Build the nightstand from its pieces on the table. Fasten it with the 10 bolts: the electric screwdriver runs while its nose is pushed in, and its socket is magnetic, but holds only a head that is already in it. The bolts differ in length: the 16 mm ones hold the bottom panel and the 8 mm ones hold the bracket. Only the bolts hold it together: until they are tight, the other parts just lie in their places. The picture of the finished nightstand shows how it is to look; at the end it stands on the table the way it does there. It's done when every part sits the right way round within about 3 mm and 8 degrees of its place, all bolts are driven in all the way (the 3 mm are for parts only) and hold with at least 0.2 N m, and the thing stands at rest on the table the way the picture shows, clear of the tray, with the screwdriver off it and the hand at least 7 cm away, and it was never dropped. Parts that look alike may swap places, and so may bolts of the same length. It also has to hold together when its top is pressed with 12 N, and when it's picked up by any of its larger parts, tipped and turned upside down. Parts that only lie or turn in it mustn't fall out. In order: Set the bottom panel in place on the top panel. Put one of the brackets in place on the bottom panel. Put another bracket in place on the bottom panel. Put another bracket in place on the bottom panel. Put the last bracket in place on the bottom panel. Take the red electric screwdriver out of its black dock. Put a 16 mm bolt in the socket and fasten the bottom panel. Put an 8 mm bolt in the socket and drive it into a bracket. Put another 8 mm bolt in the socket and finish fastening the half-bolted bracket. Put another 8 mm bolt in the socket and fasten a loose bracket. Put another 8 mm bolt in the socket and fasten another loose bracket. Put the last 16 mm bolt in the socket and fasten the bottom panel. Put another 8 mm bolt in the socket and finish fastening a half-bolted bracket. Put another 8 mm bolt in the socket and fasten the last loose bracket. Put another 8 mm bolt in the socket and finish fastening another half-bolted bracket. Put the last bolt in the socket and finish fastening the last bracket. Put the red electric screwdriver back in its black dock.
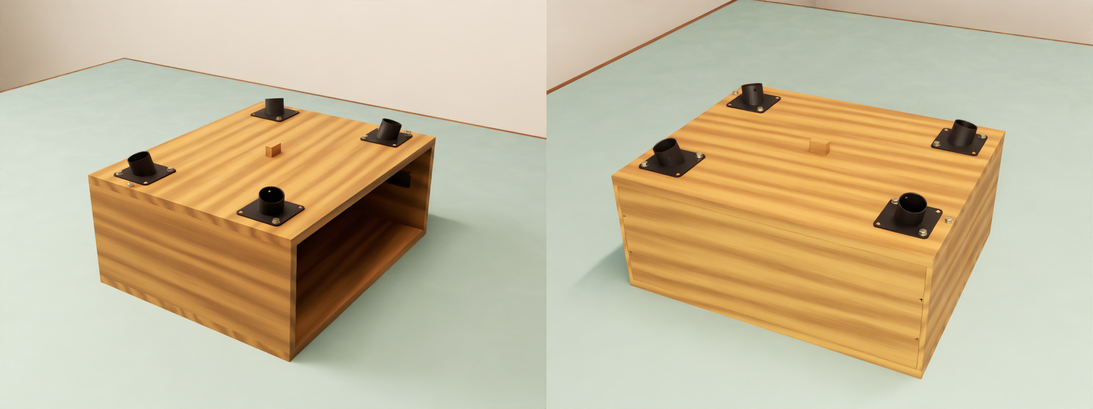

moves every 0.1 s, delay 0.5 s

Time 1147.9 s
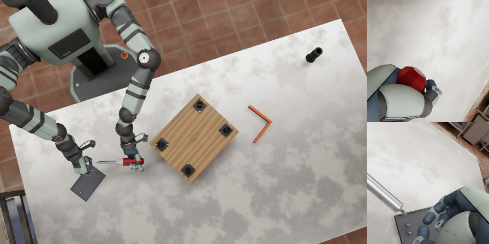C581 R404821252521598508499508400000t514531590i515548592m505537561r492534555e361717301 L455809243509488401485402510000t530445586i516471560m504472560r493475556e471763350

R537491526495485499500 L510455513497504487500
R541491528494483498500 L516464519497505486500
R543490529493482498500 L523476527496506484500
R543489529493482498500 L528486533495506482500e524489536
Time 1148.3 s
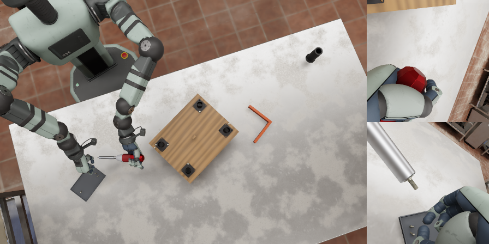C581 R407820254520598507504507400000t514531590i515548592m505536562r492534555e361717302 L457787246501483402469406516000t530445586i516471560m504472560r493475556e475750354

R543489529494482498500 L533494538495506480500m501490489
R542489528494483498500 L535497540495507479500
R541489528494483498500 L535499541494507479500
R542490529494482498500 L535499542494507479500
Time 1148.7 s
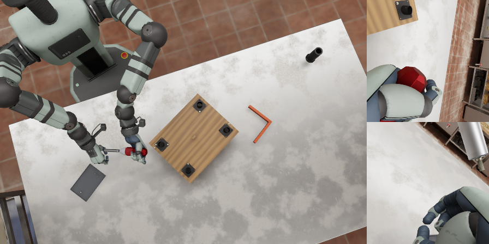C581 R424817264521598504527498404000t514531590i515548592m505536562r492534555e368715307 L462769252491478403452415523000t530445586i516471560m504472560r493475556e479739362

R542490529493482498500 L535499542495507479500m500490489
R541490529493482498500 L533499541495507479500
R541490528494482498500e514509504 L533498540494508478500
R541491528494482498500e511513496 L533497540494508478500
